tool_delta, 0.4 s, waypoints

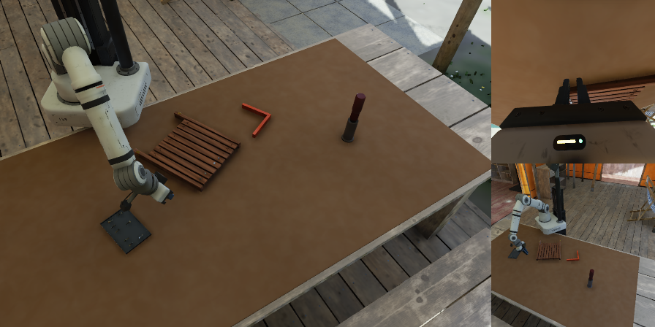R -248 1026 687, 27 90 34, -77 0 64, 13. Base. Camera 1849, 0 78 62, 100 -1 0

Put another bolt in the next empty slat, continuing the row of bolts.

R637506439499446499499 B500500500
